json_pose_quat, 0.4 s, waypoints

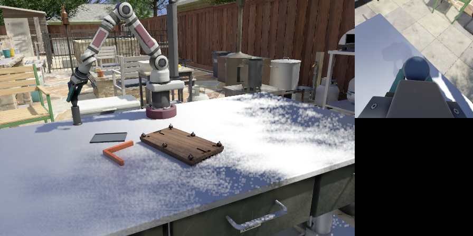R -69 -448 135, -43 -38 -82, -67 74 0, 34. Camera 1343 -471 444, -88 37 -31, 40 92 -3
{"arm": {"position": [-0.069, -0.448, 0.135], "rotation": [0.281, 0.343, -0.890, 0.107], "gripper": 0.034}}

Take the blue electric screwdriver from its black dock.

{"arm": {"position": [-0.067, -0.448, 0.205], "rotation": [0.282, 0.343, -0.890, 0.107], "gripper": 0.000}}
